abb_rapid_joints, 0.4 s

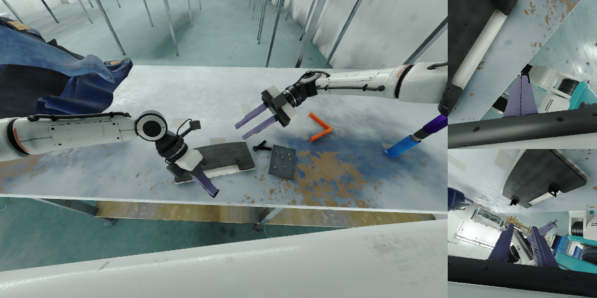R joints 95 39 -125 70 -5 71 -129, 482 -105 156, -27 86 -44, -88 -41 -26, 36. L joints 82 36 -100 110 107 -59 24, 318 13 72, -32 -44 -84, -56 -63 54, 0. Torso joints 330. Base. Head -6 54. Camera 143 -8 529, 59 -6 -81, -10 -99 0
T_ROB_R: MoveAbsJ [95.2,39.1,-124.8,69.7,-4.5,71.5,-129.3], vmax, fine, tool0;
T_ROB_R: g_MoveTo 36.0;
T_ROB_L: MoveAbsJ [81.7,35.9,-100.1,110.0,107.3,-59.1,24.1], vmax, fine, tool0;
T_ROB_L: g_MoveTo 0.0;
Set_torso [329.7];
Set_base [0.0,0.0,0.0];
Set_head [-6.0,54.0];

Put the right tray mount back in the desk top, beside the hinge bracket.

T_ROB_R: MoveAbsJ [94.6,38.9,-124.8,69.4,-4.5,71.4,-129.7], vmax, fine, tool0;
T_ROB_L: MoveAbsJ [82.3,33.8,-98.9,108.0,101.4,-65.8,-9.5], vmax, fine, tool0;
Set_torso [333.6];
